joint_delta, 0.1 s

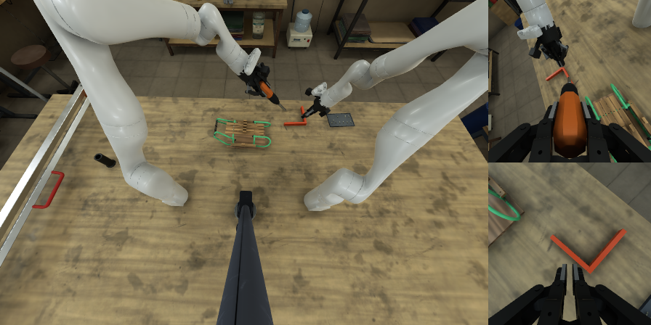R joints -29 31 -25 116 -16 27 66, 495 -306 113, 20 31 -93, 70 -71 -8, 8. L joints 24 24 -2 94 -47 50 123, 477 -65 290, 3 -65 -76, -84 39 -37, 33. Camera -101 2 803, 41 1 -91, 3 -100 0

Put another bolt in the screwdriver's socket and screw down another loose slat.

R540497590455532537416501 L475530474527452467572490
